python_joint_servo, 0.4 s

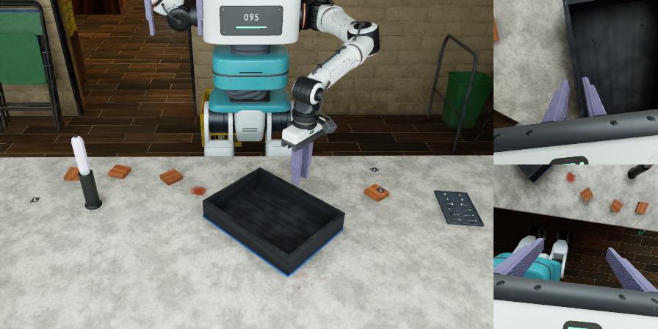R joints -9 136 49 113 -35 96 -129, 299 -223 427, 0 0 -100, 0 -100 0, 128. L joints 92 18 -104 61 98 -79 -92, 581 130 102, 0 0 -100, 71 -70 0, 28. Torso joints 346. Base. Camera 1538 -31 781, -83 1 -56, 1 100 0
right.servo_j([-0.162, 2.379, 0.848, 1.967, -0.610, 1.668, -2.258])
right.gripper.move(0.128)
left.servo_j([1.600, 0.307, -1.812, 1.070, 1.708, -1.382, -1.600])
left.gripper.move(0.028)
torso.move(0.346)
base.move(0.000, 0.000, 0.000)

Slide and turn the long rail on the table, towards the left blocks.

right.servo_j([-0.162, 2.379, 0.847, 1.968, -0.610, 1.667, -2.258])
left.servo_j([1.569, 0.294, -1.814, 1.048, 1.692, -1.360, -1.614])
